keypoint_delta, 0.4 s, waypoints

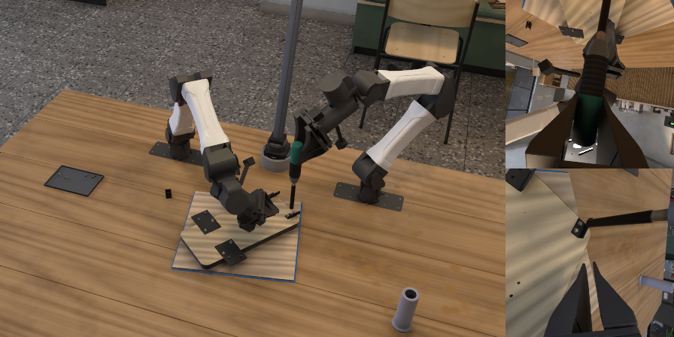R 69 1065 1097, 73 68 2, 68 -73 -9, 10. L 126 921 1141, -77 53 -36, 42 1 -91, 30. Camera 1150, 1 64 77, 100 -1 0

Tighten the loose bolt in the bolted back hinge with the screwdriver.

R500500500 L502510501495501509504500491
